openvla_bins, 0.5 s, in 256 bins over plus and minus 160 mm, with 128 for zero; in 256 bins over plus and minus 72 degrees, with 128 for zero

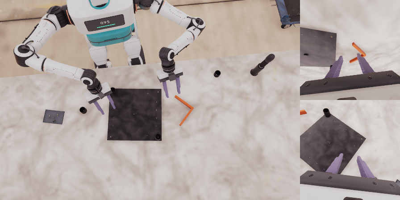R -233 50 1316, 22 61 76, -88 46 -12, 58. L 129 -39 1337, 18 72 67, 94 -32 9, 58. Base. Camera 1375, -1 -26 -96

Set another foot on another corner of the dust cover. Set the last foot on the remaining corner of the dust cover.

54 121 129 128 133 144 123 202 91 137 131 114 85 119 128 128 128
